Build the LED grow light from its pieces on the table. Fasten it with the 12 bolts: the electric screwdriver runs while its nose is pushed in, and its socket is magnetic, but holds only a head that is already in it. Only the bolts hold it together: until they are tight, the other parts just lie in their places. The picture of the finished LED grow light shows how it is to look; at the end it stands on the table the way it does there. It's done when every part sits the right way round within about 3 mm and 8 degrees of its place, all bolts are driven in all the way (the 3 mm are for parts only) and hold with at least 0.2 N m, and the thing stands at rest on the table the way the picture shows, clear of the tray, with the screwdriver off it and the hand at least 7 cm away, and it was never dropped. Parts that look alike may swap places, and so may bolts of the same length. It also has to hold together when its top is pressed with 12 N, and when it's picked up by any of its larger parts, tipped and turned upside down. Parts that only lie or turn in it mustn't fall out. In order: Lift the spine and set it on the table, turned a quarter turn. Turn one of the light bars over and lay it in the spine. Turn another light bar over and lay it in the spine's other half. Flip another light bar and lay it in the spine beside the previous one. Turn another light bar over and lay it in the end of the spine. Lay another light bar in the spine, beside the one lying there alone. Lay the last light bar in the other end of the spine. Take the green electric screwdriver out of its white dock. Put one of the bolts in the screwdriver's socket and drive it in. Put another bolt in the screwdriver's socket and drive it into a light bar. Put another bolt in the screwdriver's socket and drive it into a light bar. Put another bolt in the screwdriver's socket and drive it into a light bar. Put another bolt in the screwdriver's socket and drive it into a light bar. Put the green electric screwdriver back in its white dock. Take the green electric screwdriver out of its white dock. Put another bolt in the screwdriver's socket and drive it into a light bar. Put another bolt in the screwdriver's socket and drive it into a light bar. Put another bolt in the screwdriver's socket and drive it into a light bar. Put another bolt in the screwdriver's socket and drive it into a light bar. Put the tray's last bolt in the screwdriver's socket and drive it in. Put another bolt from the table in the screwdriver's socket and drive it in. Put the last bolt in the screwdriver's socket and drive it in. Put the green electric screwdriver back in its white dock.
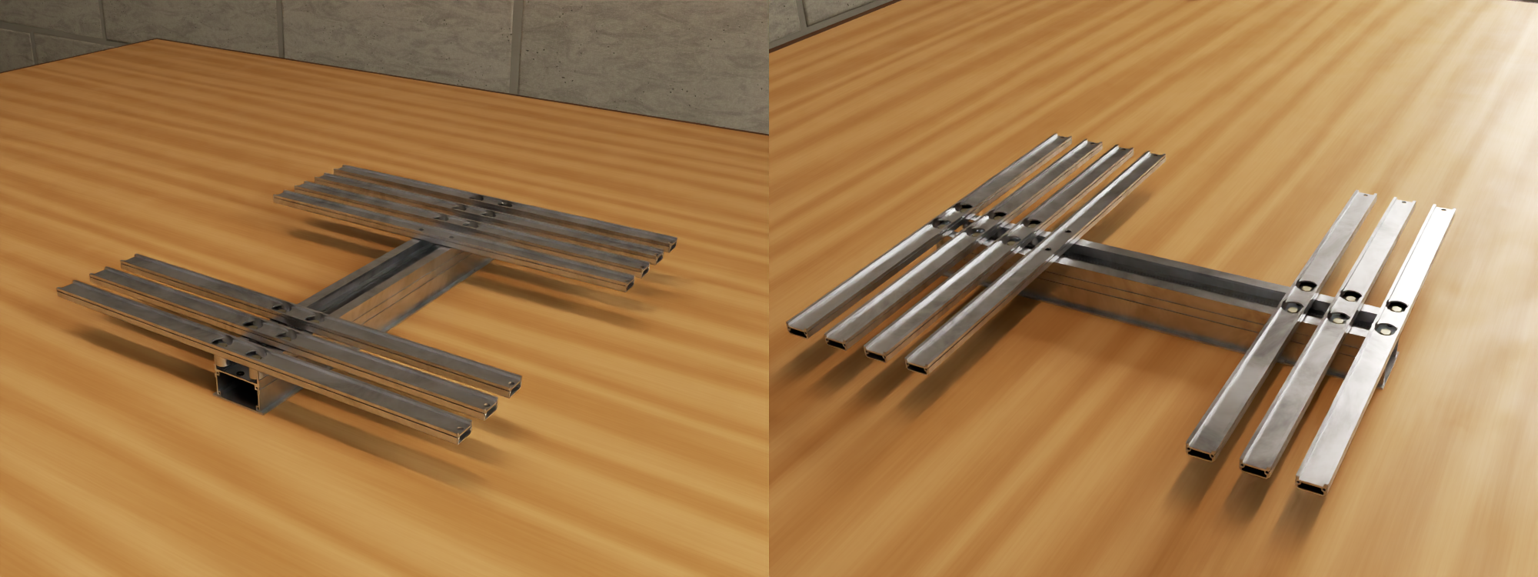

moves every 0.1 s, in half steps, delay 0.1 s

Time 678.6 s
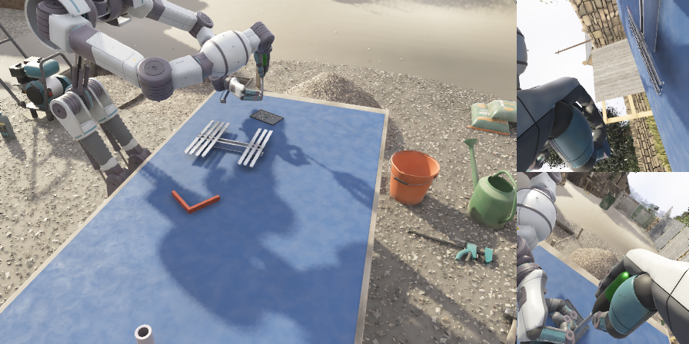C536 R510666673505599516529483594022t521536653i533579654m509579654e416635571 L512699673598517496499528596000t524450632i528435634m509445583e425657804

R499498501501534499500
R497496500501532499500e485488469
R497498500501532499500
R497498500500532500500
R499498501500532500500
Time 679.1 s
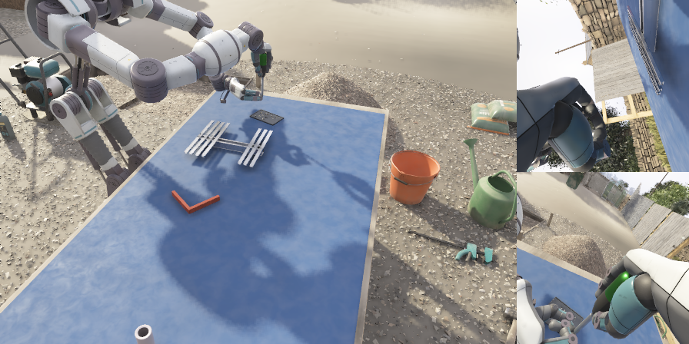C536 R510666673510598514554483582022t521536653i533579654m509579654e413633564 L512699673598517496499528596000t525450633i528434634m509445583e425657804

R499498501500532500500
R499500501500532500500
R499498501500532500500
R499498501499532499500
R497498503499534499500e500496500
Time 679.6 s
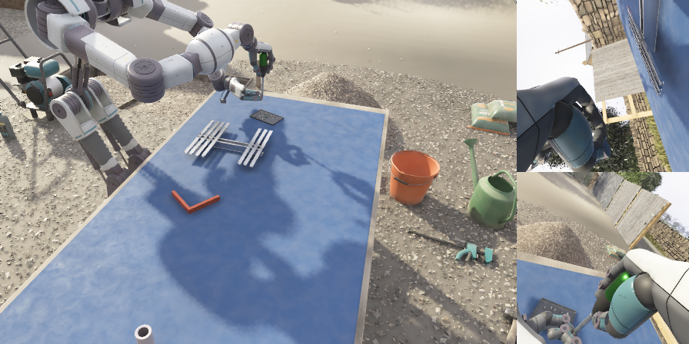C536 R510666673513598512573483566022t521536653i533579654m509579654e412633562 L512699673598517496499528596000t525450633i528434634m509445583e425657804

R497500503500534500500
R499498501500532500500
R499500501500532500500
R499498501499532499500
R499498501499532499500
